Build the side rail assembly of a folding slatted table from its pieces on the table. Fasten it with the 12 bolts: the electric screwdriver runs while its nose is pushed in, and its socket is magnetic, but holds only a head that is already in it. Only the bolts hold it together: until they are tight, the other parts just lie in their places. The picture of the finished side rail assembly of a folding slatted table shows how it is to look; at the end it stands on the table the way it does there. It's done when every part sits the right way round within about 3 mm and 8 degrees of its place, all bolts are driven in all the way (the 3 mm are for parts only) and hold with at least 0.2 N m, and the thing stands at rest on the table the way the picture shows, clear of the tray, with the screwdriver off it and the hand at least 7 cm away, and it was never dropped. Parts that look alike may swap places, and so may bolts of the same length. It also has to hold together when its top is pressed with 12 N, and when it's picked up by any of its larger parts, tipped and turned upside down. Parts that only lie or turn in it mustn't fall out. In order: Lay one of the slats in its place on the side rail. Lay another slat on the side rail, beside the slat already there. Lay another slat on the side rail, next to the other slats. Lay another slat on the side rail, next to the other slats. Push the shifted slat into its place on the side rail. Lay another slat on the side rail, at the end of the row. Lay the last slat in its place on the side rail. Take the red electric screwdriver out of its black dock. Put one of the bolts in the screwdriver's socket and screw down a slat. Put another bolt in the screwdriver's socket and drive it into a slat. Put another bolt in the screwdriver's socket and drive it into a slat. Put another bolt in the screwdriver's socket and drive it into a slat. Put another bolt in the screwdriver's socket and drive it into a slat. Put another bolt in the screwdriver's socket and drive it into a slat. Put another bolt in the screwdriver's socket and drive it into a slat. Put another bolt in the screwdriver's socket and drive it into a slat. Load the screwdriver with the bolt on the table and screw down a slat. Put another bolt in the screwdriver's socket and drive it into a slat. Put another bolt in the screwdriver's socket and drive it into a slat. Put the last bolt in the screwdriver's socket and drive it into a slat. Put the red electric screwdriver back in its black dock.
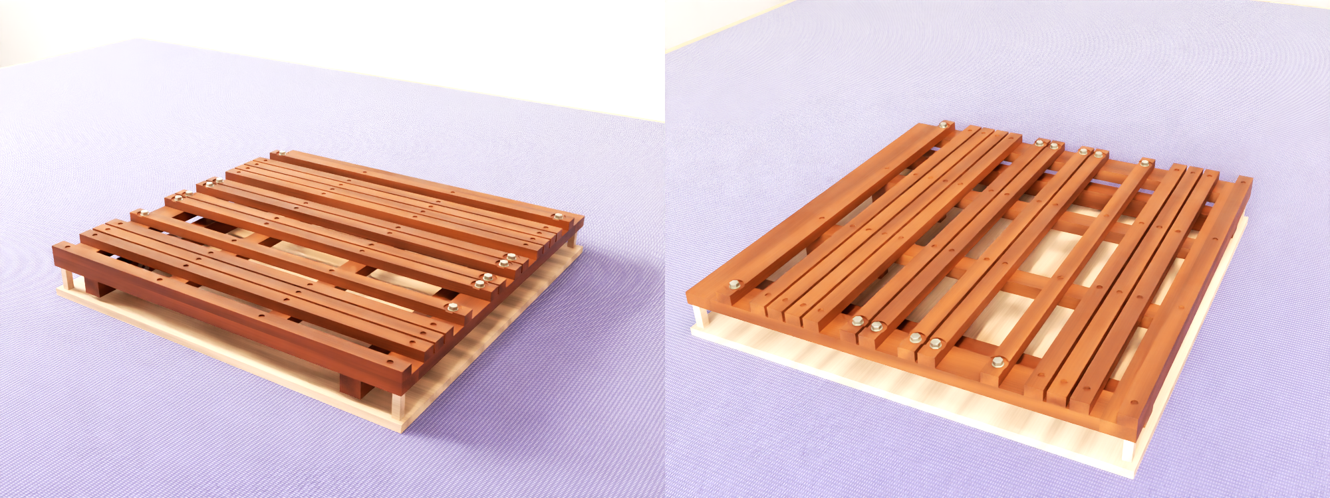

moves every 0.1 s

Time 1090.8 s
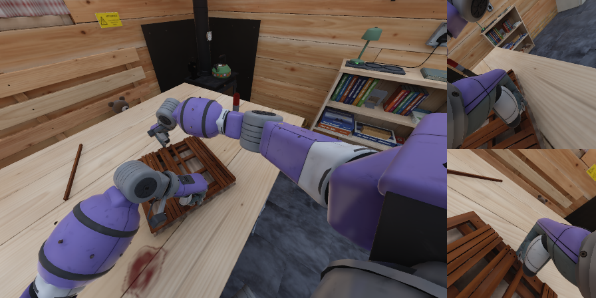C545 R434611368500600501423499563000t521544581i518546624m506543574r490540566e522557324 L479612304499600500419499441000t521456580i518452625m506456574r490460566e423585231 E463545

hold
hold
hold
hold
hold
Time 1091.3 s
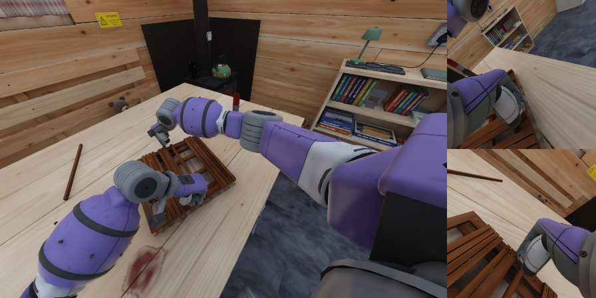C545 R434611368500600500423499563000t521544581i518546624m506543574r490540566e522557324 L479612303499600500419499442000t521456580i518452625m506456574r490460566e423585231 E463545

hold
hold
hold
hold
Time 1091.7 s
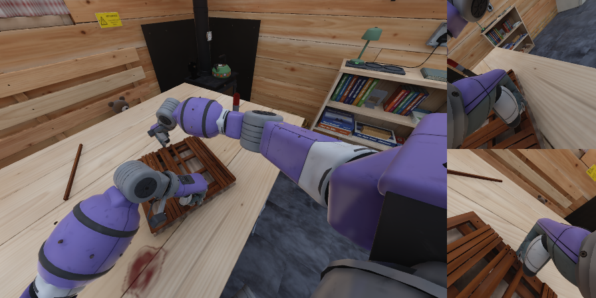C545 R434611368500600500423499563000t521544581i518546624m506543574r490540566e522557323 L479612304499600500419499441000t521456580i518452625m506456574r490460566e423585231 E463545

hold
hold
hold
hold
hold
